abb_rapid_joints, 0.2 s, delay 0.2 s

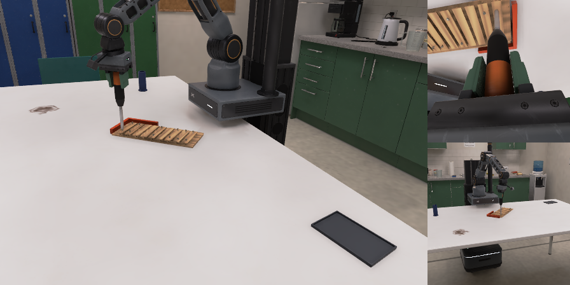R joints -14 31 93 -6 64 -33, 519 96 193, -10 -11 -99, 76 -65 0, 33. Torso joints 480. Base. Camera 726 1208 469, -42 -81 -41, -89 45 3
MoveAbsJ [-13.8,30.7,92.9,-5.7,63.5,-32.8], vmax, fine, tool0;
g_MoveTo 33.1;
Set_torso [479.9];
Set_base [0.0,0.0,0.0];

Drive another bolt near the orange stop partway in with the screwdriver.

MoveAbsJ [-13.8,31.0,92.4,-5.9,64.1,-32.7], vmax, fine, tool0;
g_MoveTo 0.1;
